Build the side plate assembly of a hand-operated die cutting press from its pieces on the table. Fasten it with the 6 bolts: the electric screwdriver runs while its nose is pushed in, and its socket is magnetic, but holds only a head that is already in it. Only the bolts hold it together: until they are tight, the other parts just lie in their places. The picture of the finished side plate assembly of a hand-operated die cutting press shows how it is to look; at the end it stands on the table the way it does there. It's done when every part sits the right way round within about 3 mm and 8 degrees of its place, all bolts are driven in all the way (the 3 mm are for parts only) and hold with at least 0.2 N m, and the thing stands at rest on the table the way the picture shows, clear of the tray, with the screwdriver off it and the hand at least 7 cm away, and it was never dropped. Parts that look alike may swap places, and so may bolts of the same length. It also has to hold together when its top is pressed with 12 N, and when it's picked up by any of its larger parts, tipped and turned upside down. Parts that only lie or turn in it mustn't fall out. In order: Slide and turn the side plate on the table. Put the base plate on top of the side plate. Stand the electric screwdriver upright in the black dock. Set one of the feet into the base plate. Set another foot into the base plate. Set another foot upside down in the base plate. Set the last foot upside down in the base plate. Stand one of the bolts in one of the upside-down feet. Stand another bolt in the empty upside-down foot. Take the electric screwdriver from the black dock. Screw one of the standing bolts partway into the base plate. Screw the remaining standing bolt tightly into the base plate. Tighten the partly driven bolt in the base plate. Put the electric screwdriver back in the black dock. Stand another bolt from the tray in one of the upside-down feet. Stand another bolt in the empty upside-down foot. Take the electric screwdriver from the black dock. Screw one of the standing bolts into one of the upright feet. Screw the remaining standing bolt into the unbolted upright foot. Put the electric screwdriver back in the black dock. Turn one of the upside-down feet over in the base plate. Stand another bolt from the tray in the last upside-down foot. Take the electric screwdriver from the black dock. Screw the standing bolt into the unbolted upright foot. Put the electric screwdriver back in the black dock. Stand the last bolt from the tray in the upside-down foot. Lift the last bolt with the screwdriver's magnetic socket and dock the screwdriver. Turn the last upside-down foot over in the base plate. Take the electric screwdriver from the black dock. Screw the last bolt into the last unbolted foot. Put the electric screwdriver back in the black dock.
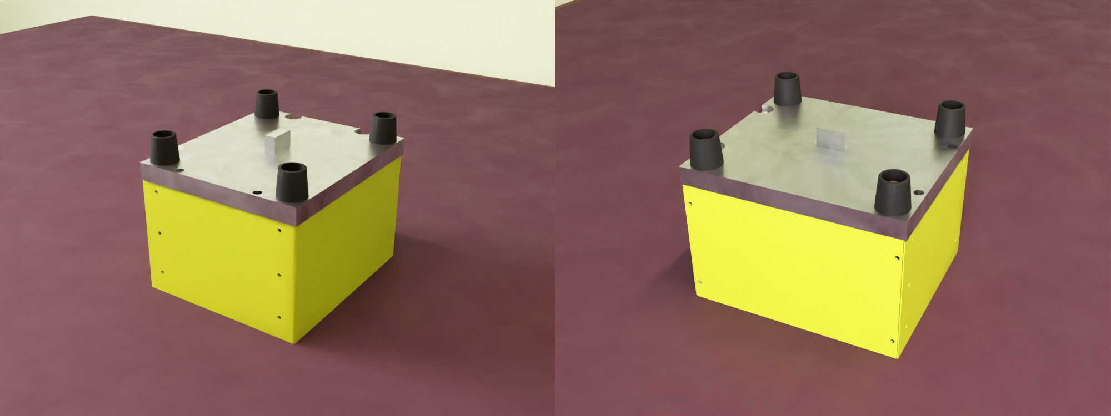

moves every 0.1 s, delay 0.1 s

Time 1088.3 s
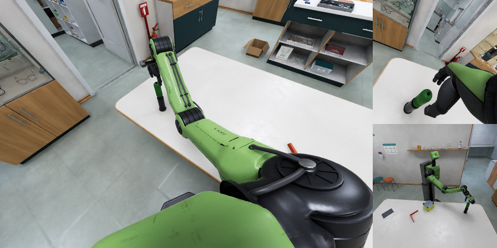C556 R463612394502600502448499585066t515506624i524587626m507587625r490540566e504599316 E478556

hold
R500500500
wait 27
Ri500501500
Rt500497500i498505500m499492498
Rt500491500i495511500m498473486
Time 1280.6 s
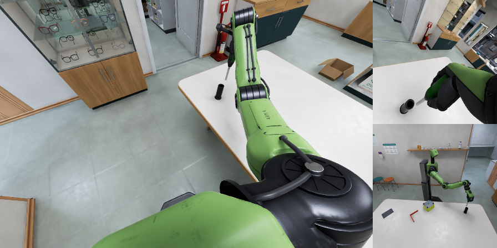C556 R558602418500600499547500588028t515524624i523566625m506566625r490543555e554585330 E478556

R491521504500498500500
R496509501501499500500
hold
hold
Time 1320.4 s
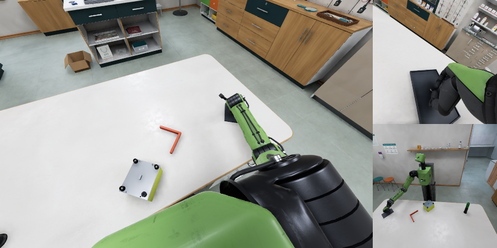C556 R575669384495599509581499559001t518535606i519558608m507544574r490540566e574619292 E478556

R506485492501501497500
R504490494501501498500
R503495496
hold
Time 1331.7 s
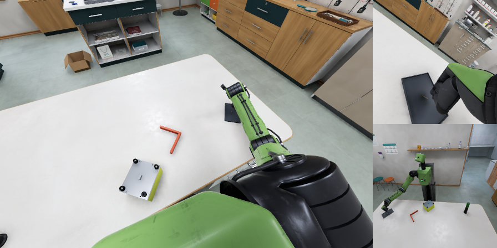C556 R576661384496600499588504548000t521544580i518548625m507544574r490540566e571616299 E478556

R489508502500499503500
R494507502
R497507501500500501500
R499506500
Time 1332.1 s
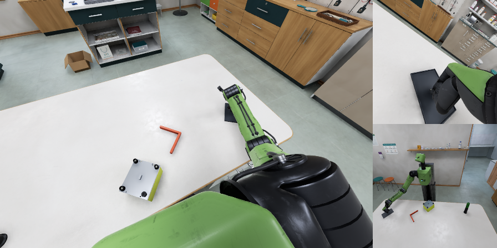C556 R571665385492600499587507549000t521544580i518548625m507544574r490540566e568618299 E478556

R501504501
R503502502
R504500502
R505499502
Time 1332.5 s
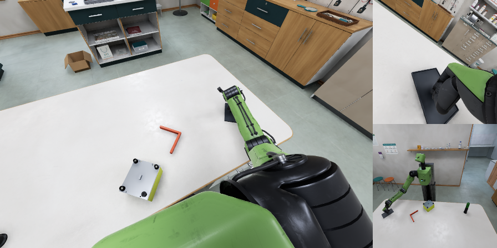C556 R572667385492600499587508549000t521544580i518548625m507544574r490540566e568618299 E478556

R505500503
R504500503
R504499503
R505499503501500499500
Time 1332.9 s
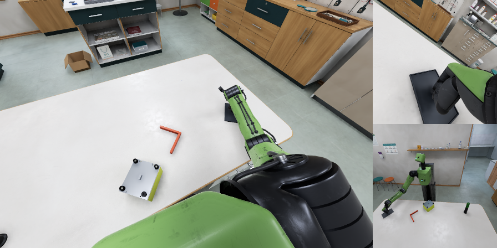C556 R573667386492600499587507549000t521544580i518548625m507544574r490540566e568617300 E478556

R506500502
R506500501
R505499500500500499500
R505499500
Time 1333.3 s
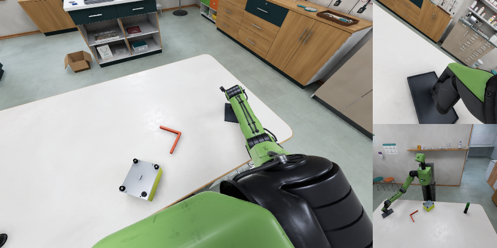C556 R576667387493600500587506549000t521544580i518548625m507544574r490540566e569616301 E478556

R505500499500500499500
R505499499
R505499499500501499500
R505500498
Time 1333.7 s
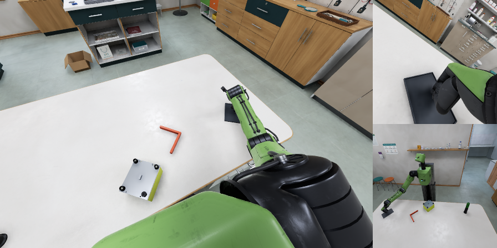C556 R578667387494600500587505549000t521544580i518548625m507544574r490540566e570616300 E478556

R505501497500500499500
R505500497500500499500
R505500496500500499500
R505500496500500499500
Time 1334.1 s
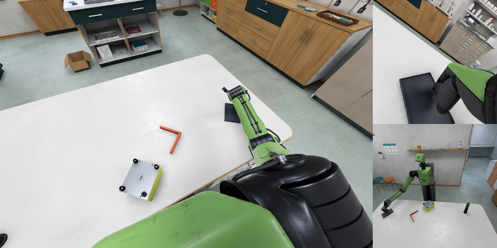C556 R580667386496600500588504548000t521544580i518548625m507544574r490540566e571616300 E478556

R504500496500501499500
R503499496500501499500
R503499496
R503499496500500499500
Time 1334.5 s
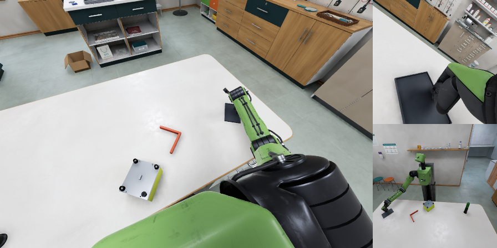C556 R582667385497600500588502547000t521544580i518548625m507544574r490540566e573616298 E478556

R502498496500500499500
R501496497
R501491498500500499500
R501487497500501498500
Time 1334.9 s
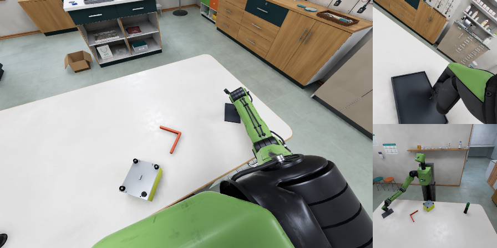C556 R583666383499600500588501547000t521544580i518548625m507544574r490540566e574616297 E478556

R502484495500501498500
R503483492499501497500
R503485492499501497500
R501489494
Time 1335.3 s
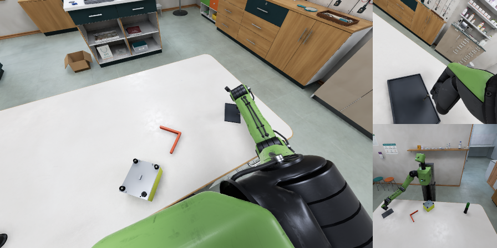C556 R584660381502600500589498546000t521544580i518548625m507544574r490540566e577615296 E478556

R500493496500500499500
hold
hold
hold
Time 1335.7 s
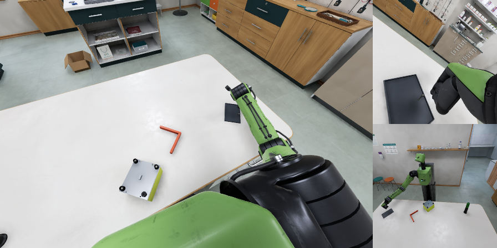C556 R585656379504600500589496546000t521544580i518548625m507544574r490540566e578615295 E478556

R500500500
hold
hold
hold
hold
hold
R500500500
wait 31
Rt500500508i499508502
Rt498493528i497527504
Rt496470542i497539503
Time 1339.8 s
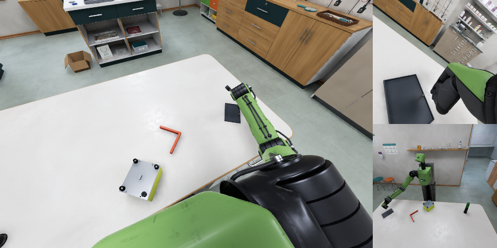C556 R585657379504600500589496546000t521544585i517553626m507544574r490540566e578615295 E478556

Rt495451534i499544498
Rt496452515i500532495
Rt499472500
Rt499488497
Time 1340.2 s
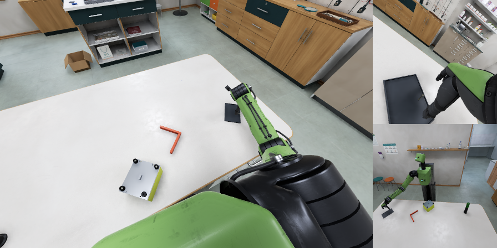C556 R585657379504600500589496546063t515495625i515602625m507544574r490540566e578615295 E478556

Rt500495499
hold
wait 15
Rt500503501i500497501
R497499502501498500500t500511502i500489502
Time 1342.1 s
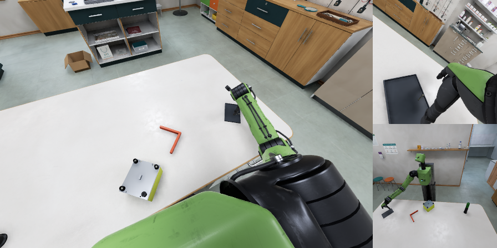C556 R585657379504600500589496546072t515488623i515605624m507544574r490540566e578615295 E478556

R494499505501495500500t500511501i500489501
R489498511502491501500t500512500i500488497
R484497516504488501500t500509496i500489491
R479495519505485501500t500510491i501486483
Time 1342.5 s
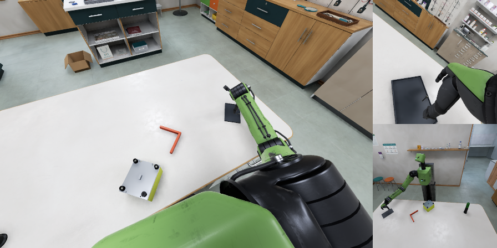C556 R581656383504600502584496554050t515502624i515589624m507544574r490540566e578615295 E478556

R477494520505483500500t500512483i501489486
R476492520506483500500i501490492
R476491518506483499500t501511491i501490498
R476491518507483499500t501511497i501488500
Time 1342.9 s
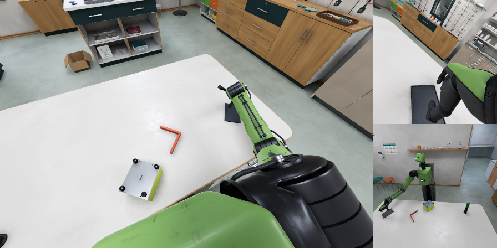C556 R572653391502599511569491572029t516515608i516574608m507544574r490540566e575616296 E478556

R476491518508483498500t502510499i502488500
R476490518508484498500t501509500i501495500
R475487516508485498500i501494500
R474484515509485497500t500507500
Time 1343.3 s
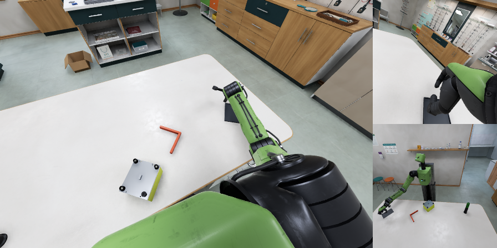C556 R562649400502598522549480585010t517528607i518562608m507544574r490540566e571617297 E478556

R474482515509485496500t500505500i500499500
R476482514509486496500t500500498i500495497m500500499
R477484512509487496500t501505496i502490495m500500497r500500497
R483488509507491497500t502510494i503487493
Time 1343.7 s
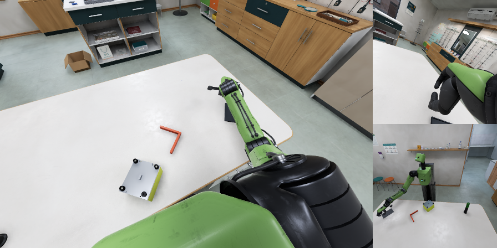C556 R551641406501594534528467590003t517533606i519557607m507544573r490540566e568618298 E478556

R490492505505494499500i501492496m500500497r500500497
R495496502t499497503i497509504m500500503r500500503
Rt499497502i497509504
R499500500500500500500t499497503m499500502
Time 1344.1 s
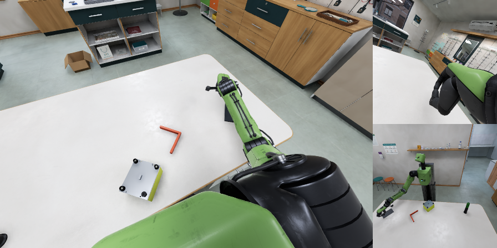C556 R547638409500592540521461589000t518537604i519554606m507544572r490540564e566619298 E478556

Rm499500501
R500500500
R502500500 B500500495
R509500498500502500500 B500500483
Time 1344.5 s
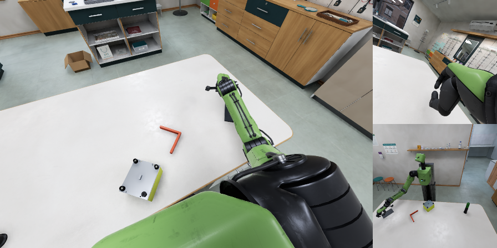C556 R547638409500592540521461590001t517535606i518559607m506544574r490540566e566619298 E478556

R522501494500504499500 B500500467
R535501490501506499500 B500500452
R539501488501507500500 B500500441
R536500488501507500500 B500500433
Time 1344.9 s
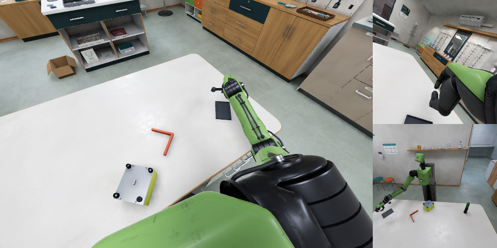C556 R558638406504591541526460588001t517535606i518559607m506544574r490540566e571617297 E478556

R528500490501505499500 B500500428
R520500493501503499500 B500500427
R511500496500502500500 B500500430
R501500500 B500500436
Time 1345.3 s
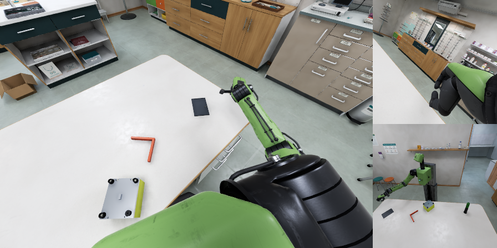C556 R569639402507591541532459585001t517535606i518559607m506544574r490540566e581614293 E478556

R490499504500499500500 B500500445
R480498507500496500500 B500500458
R471498509499495500500 B500500472
R465498511499494500500 B500500488
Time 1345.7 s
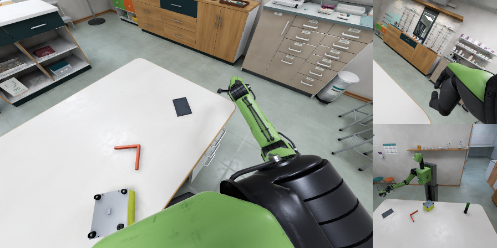C556 R563638404505591541529459586001t517535606i518559607m506544574r490540566e579615294 E478556

R461499512499493500500
R466499510499494500500
R478499505500496500500
R489500502500498501500
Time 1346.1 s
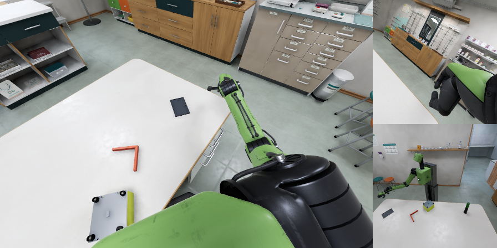C556 R549638408501592540522461589001t517535606i518559607m506544574r490540566e569618298 E478556

hold
R499500500
hold
hold
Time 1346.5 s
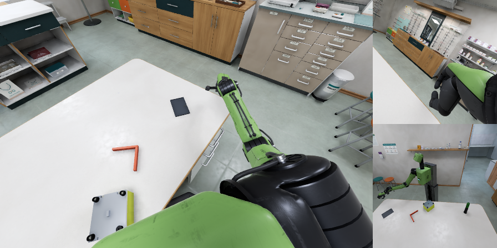C556 R547638409500592540521461590001t517535606i518559607m506544574r490540566e566619298 E478556

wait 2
R498502500499500500500
R494506499498499499500
R486512499495497498500
R478519500492495497500
